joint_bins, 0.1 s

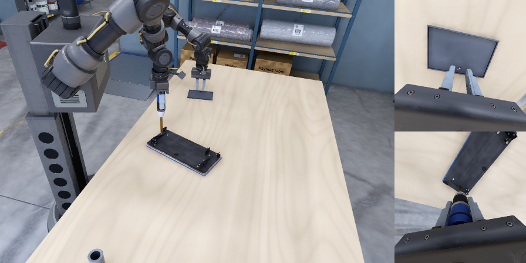R joints 136 6 -127 131 -39 18 17, 377 -97 967, 0 0 -100, 17 -99 0, 35. L joints 99 34 -131 75 -57 17 -150, 599 382 790, 0 -1 -100, -98 21 0, 26. Torso joints 668. Base. Camera 402 -1124 1575, 11 80 -59, 99 -9 6

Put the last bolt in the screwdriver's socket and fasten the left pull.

128 128 128 128 128 128 128 59 128 128 128 128 128 128 128 60 128 128 128 128
